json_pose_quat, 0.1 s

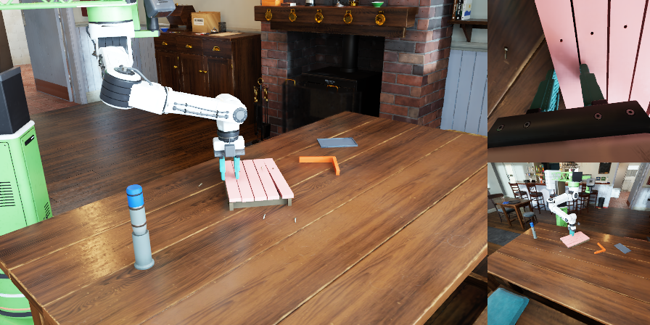R 688 -231 48, 0 0 -100, 100 4 0, 34. Base. Camera 640 -1607 625, 6 93 -36, 100 -8 -3
{"arm": {"position": [0.688, -0.231, 0.048], "rotation": [0.003, -0.692, -0.722, 0.000], "gripper": 0.034}, "base": [0.000, 0.000, 0.000]}

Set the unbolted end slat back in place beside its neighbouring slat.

{"arm": {"gripper": 0.048}}
